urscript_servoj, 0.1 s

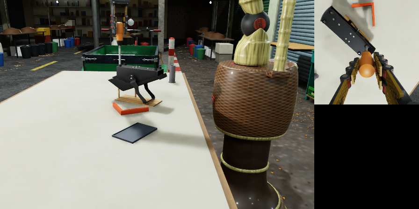R joints -2 18 16 79 -1 63 68, 677 16 351, 5 -2 -100, 91 41 3, 36. Torso joints 215. Base. Camera 457 1288 400, 3 -95 -31, -100 -3 1
servoj([-0.0320, 0.3178, 0.2805, 1.3845, -0.0236, 1.1055, 1.1949])
rq_move(186)
set_torso([0.215])
set_base([0.000, 0.000, 0.0000])

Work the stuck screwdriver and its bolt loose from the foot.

servoj([-0.0298, 0.3134, 0.2795, 1.3861, -0.0169, 1.1046, 1.1894])
rq_move(216)
set_base([0.000, 0.000, -0.0001])
